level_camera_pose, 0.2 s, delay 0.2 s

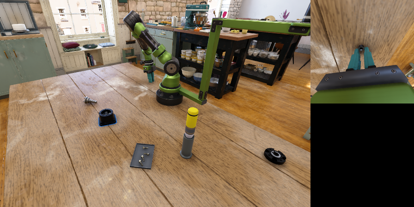R -24 477 1116, 14 99 -9, 58 -1 81, 16. Camera 494, 1 52 85, 100 -1 0
R494619529514599491558499581016

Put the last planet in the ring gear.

R494618529514599491558499581000
